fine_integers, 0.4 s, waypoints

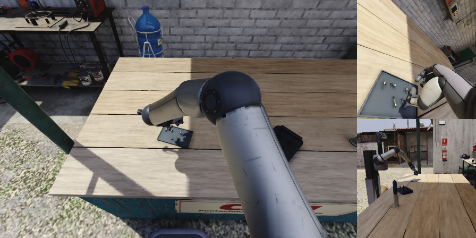R 542 17 69, 5 -4 -100, 73 -67 7, 9, tips 14 24 90, 15 55 92, 5 36 62, -8 34 56. Base. Head 0 50. Camera 128 0 605, 64 0 -77, 0 -100 0
54180,1731,6884,28208,12397,444,895,1392,2388,9014,1452,5452,9164,540,3633,6248,-832,3399,5552,0,0,0,-5,8712

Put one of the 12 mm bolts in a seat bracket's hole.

55809,3093,1385,25676,15564,1159,937,1393,2365,9024,1433,5447,9164,538,3642,6268,-832,3414,5580,1,20,0,-4,8712
